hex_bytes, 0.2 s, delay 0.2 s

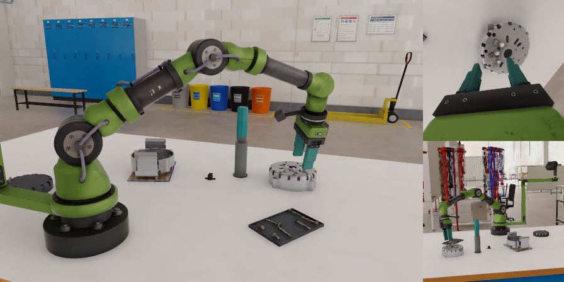R 264 287 881, -4 96 27, -17 -27 95, 57. Camera 383, 0 26 97, 100 -1 0

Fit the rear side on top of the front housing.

8037E58B080080080065C
